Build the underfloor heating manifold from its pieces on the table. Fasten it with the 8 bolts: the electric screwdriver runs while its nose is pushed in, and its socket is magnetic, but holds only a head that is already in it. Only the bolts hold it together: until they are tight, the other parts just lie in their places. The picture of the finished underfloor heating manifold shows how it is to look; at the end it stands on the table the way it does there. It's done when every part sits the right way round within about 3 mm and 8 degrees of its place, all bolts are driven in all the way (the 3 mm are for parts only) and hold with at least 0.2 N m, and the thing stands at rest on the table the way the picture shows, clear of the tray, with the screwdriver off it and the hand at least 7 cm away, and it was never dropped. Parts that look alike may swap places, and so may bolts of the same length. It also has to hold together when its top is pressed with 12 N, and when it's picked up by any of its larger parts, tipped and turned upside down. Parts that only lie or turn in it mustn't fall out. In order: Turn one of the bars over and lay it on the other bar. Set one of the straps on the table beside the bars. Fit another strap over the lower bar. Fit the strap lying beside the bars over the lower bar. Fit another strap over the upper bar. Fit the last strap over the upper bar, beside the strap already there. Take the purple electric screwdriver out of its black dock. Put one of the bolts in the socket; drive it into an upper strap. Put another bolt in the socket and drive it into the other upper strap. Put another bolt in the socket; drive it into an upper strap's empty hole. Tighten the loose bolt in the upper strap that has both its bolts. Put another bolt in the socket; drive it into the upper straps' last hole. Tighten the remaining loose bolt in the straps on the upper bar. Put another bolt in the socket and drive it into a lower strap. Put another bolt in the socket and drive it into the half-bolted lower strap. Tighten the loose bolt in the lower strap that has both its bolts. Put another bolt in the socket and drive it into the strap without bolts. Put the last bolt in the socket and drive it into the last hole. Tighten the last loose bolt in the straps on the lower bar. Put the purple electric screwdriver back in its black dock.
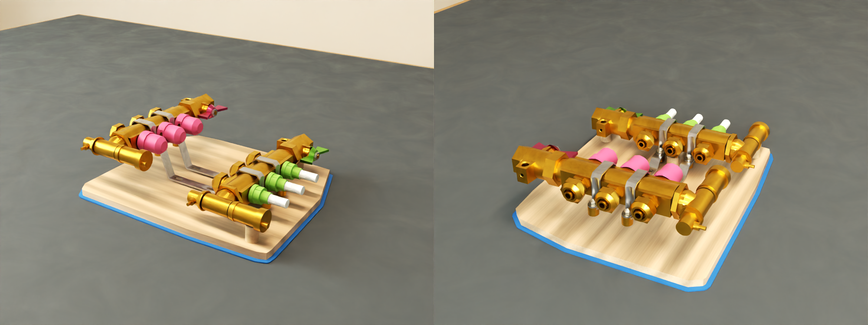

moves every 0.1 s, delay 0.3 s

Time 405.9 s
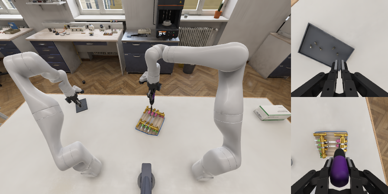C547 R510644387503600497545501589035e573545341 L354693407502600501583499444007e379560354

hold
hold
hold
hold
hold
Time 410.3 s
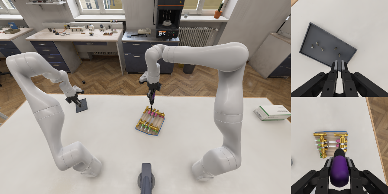C547 R510644387503600497545501589035e573545342 L354694407500600501583501444007e380560356

R500508500
R500507501
R500506500
R500503500
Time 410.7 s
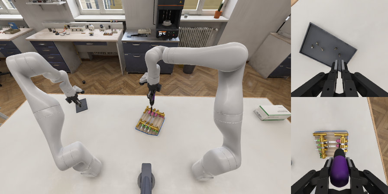C547 R510647386503600497545501589035e573546342 L354694407500600501583501444007e380560356

R500502500
hold
R499500500
hold
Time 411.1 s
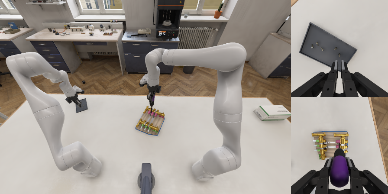C547 R510649387503600497545501589035e573546343 L354694407500600501583501444007e380560356

hold
hold
hold
hold
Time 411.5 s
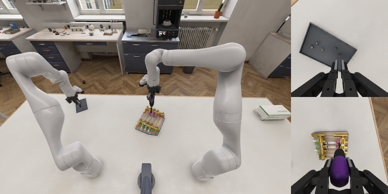C547 R510650387504600497545501589035e572546343 L354694407500600501583501444007e380560356

hold
hold
R501499500
hold
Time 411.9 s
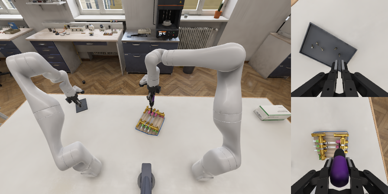C547 R510650387503600497545501589035e572546343 L354694407500600501583501444007e380560356

R501500500
R500501500
R500502500
hold
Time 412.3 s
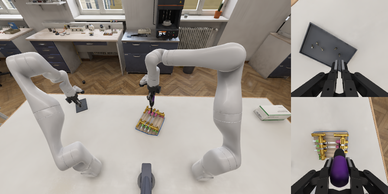C547 R510650387503600497545501589035e573546343 L354694407500600501583501444007e380560356

hold
hold
hold
hold
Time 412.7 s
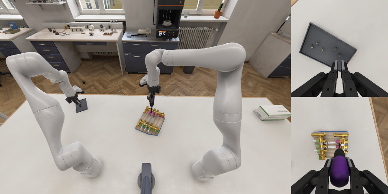C547 R510650387504600497545501589035e572546343 L354694407500600501583501444007e380560356

hold
hold
hold
R500503500
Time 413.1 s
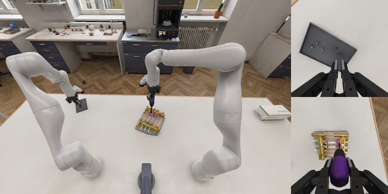C547 R510650387503600497545501589035e572546343 L354694407500600501583501444007e380560356

R500504500
R500505499
R501505499
R501505499
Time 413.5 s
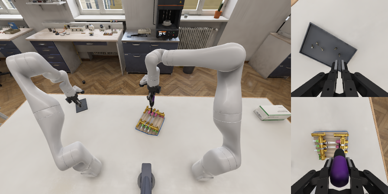C547 R510650387504600497545501589035e572546343 L354694407500600501583501444007e380560356

hold
hold
R501505499
hold
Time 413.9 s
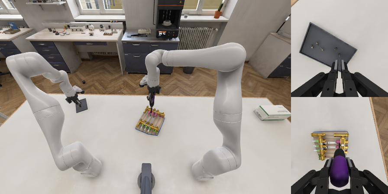C547 R510651386503600497545501589035e573546343 L354694407500600501583501444007e380560356

hold
hold
hold
hold
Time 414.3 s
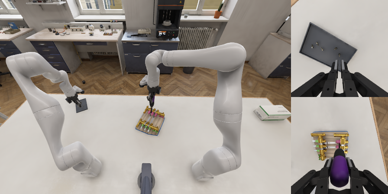C547 R510651386503600497545501589035e573546343 L354694407500600501583501444007e380560356

hold
hold
R501505499
hold
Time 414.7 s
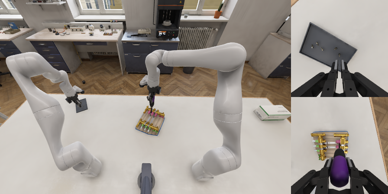C547 R510651386503600497545501589035e573546343 L354694407500600501583501444007e380560356

R501505499
hold
hold
hold
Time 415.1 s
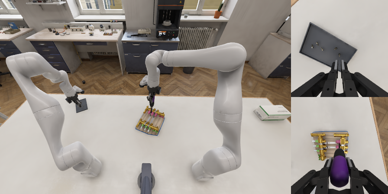C547 R510651386503600497545501589035e573546343 L354694407500600501583501444007e380560356

R500505499
hold
hold
R501505499
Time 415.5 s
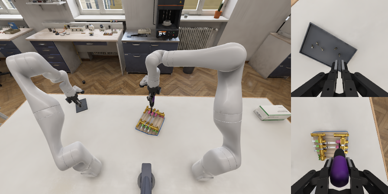C547 R510651386503600497545501589035e573546343 L354694407500600501583501444007e380560356

hold
R501505500
hold
hold
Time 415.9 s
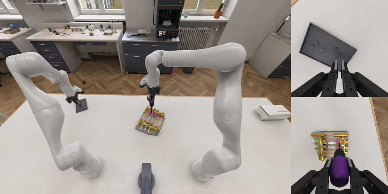C547 R510651386503600498545501589035e572546343 L354694407500600501583501444007e380560356

hold
hold
hold
R501505499
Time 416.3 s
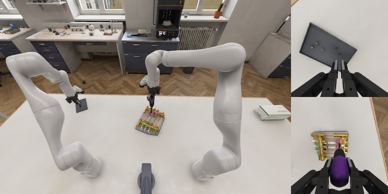C547 R510652386503600497545501589035e573546343 L354694407500600501583501444007e380560356

hold
R501502500
R500500500
R501500500
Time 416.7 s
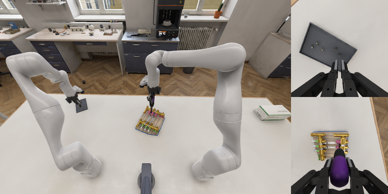C547 R510652386503600498544501590035e573546343 L354694407500600501583501444007e380560356

R501500500
Re504501503
R500500500500500500500
hold
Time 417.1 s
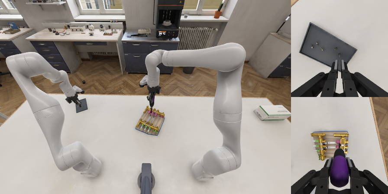C547 R510651386503600497545501589035e573546343 L354694407500600501583501444007e380560356

hold
hold
hold
hold
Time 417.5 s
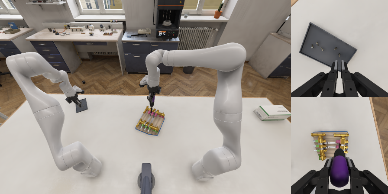C547 R510651387503600497545501589035e574547344 L354694407500600501583501444007e380560356

hold
hold
R500499500
R500497500
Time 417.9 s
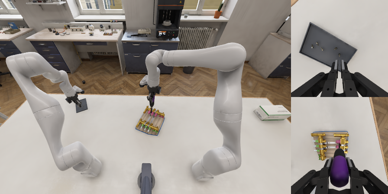C547 R510651386503600497545501589035e574547344 L354694407500600501583501444007e380560356

R500494500
R500489501
R500483502
R501484505
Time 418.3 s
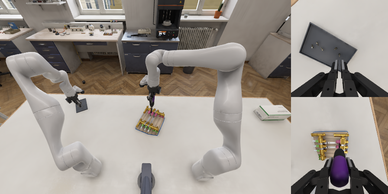C547 R510651386503600497545501590035e574547344 L354694407500600501583501444007e380560356

R505487510
R508490515
R508495515
R507499514
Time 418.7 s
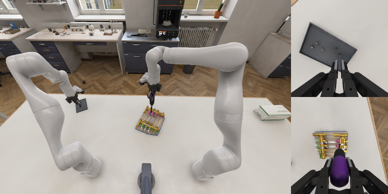C547 R511646387503600496544502590035e574546343 L354694407500600501583501444007e380560356

R505501510
R502500506
hold
hold
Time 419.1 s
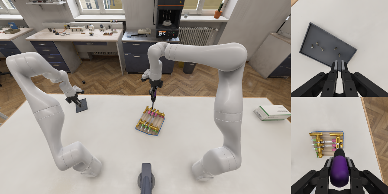C547 R514644393503600497545501590035e575547345 L354694407500600501583501444007e380560356

hold
hold
hold
hold
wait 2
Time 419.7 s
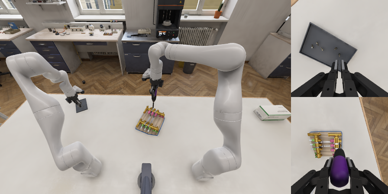C547 R514644395503600497545501589035e575548346 L354694407500600501583501444007e380560356

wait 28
R500501500
R500504500
R501508501
R501511500
R501511500
R500508500
R500505500
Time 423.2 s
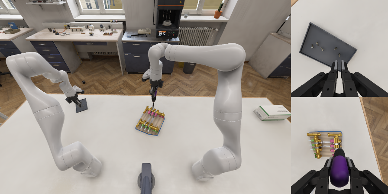C547 R514646395503600497545501590035e575548346 L354694407500600501583501444007e380560356

R500505500
R501505499
R501506498
R501505498
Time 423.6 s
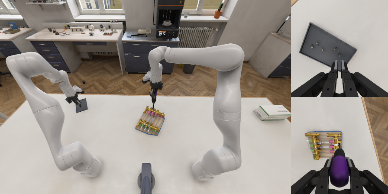C547 R515650395503600497545501589035e575549347 L354694407500600501583501444007e380560356

R501505499
hold
R501504500
hold
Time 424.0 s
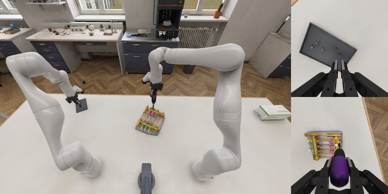C547 R515651395503600498545501590035e575549347 L354694407500600501583501444007e380560356

R501505500
hold
hold
R500504499
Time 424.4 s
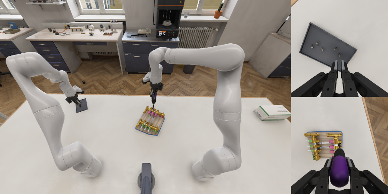C547 R515651395503600497545501590035e575549347 L354694407500600501583501444007e380560356

hold
hold
hold
R501505499
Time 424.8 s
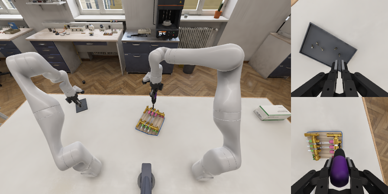C547 R515651395503600497545501589035e575549347 L354694407500600501583501444007e380560356

R501505499
hold
hold
R501505499
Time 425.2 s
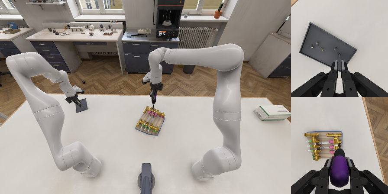C547 R515651395503600498545501589035e575549347 L354694407500600501583501444007e380560356

hold
hold
hold
R501503500
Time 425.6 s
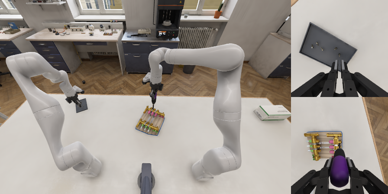C547 R515651395503600497545501589035e575549347 L354694407500600501583501444007e380560356

R501501501
R501500501
R500499500
R500499500
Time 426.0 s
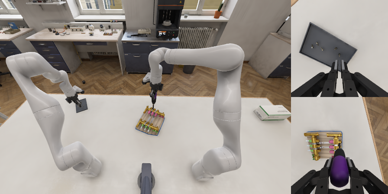C547 R515651395503600498544501590035e575549347 L354694407500600501583501444007e380560356

hold
hold
hold
hold
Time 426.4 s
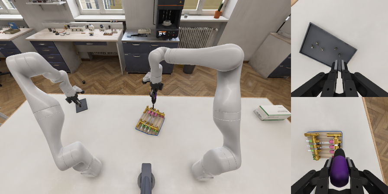C547 R515651395503600497545501590035e575549347 L354694407500600501583501444007e380560356

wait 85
R500499500 L500501500
R500498500 L500503500
R500496500 L500505500
R500493500 L500508500500499500500
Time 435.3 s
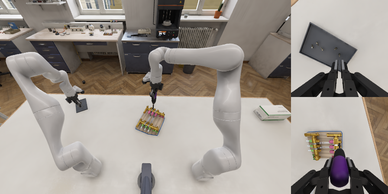C547 R515651395503600497545501589035e575549347 L354694407500600501583501444007e380560356

R500488500 L500509500
R500485500 L500511499
R499485499 L500510500
R500485500 L500508499
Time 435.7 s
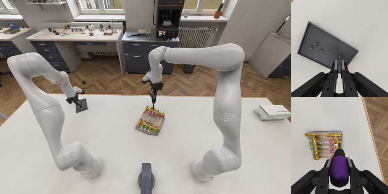C547 R515649395503600497545501589035e575549347 L353697408500600501583501444007e379562357

R499487501 L500505500500499500500
R500491500 L500502500
R499494500 L500501500
hold
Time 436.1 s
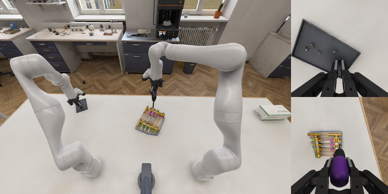C547 R515643395503600497545501589035e575547345 L354701407500600501583500444007e379564358

hold
hold
L500500500500500500495
hold
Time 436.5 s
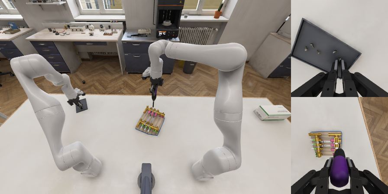C547 R514641395503600497545501589035e575547345 L353701407500600501584500445007e378564359

hold
hold
hold
hold
hold
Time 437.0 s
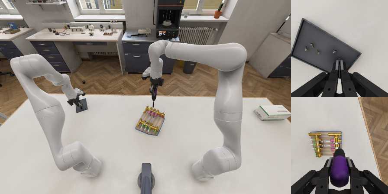C547 R514642395503600497545501589035e575547345 L353701407500600501584500445002e378564359

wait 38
R499497500 L500499500
R496494498 L500496500
R490489494 L502491500500501499500
R482483490 L507485498500502497500
R475480486500501500500 L516481493500504494500
R468481481 L526479489501507491500
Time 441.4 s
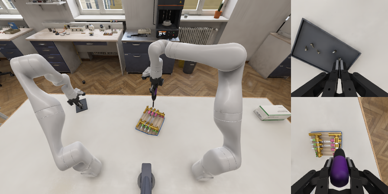C547 R514641395503600497545501589035e575547345 L354701407500600501584500445002e379564358

R462483477500501500500 L536480487502509487500
R458484475500501500500 L543483485503511484500
R457488475500502500500 L547487484504512482500
R457491475 L550489484504512482500
